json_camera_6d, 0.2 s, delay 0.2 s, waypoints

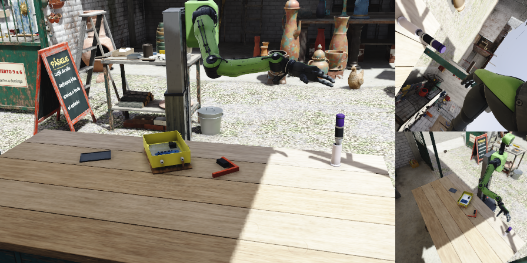R 493 -200 1648, 25 46 -85, 96 2 29, 96, tips 15 -12 123, 24 106 124, 6 106 125, -10 40 66. Base. Camera 1590, -3 -93 -37
{"arm": {"position": [0.493, -0.200, 1.648], "rotation": [-0.145, 0.890, 0.433, 0.957, 0.015, 0.289], "gripper": 0.096, "thumb": [0.015, -0.012, 0.123], "index": [0.024, 0.106, 0.124], "middle": [0.006, 0.106, 0.125], "ring": [-0.010, 0.040, 0.066]}, "base": [0.000, 0.000, 0.000]}

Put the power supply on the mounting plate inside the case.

{"arm": {"position": [0.490, -0.192, 1.652], "rotation": [-0.147, 0.888, 0.437, 0.957, 0.016, 0.288], "gripper": 0.086, "thumb": [0.015, -0.003, 0.124], "index": [0.024, 0.092, 0.125], "middle": [0.006, 0.096, 0.125], "ring": [-0.009, 0.039, 0.067]}, "base": [0.000, 0.000, 0.000]}
